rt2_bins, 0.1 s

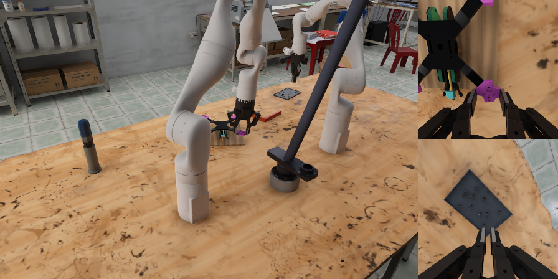R 563 -636 849, 0 1 -100, 84 -55 0, 7. L 288 -39 829, 5 3 -100, -51 -86 -6, 40. Camera -542 664 1433, 72 -47 -52, -55 -84 0

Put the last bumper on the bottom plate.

0 128 128 128 128 128 128 229 127 128 128 129 131 128 164
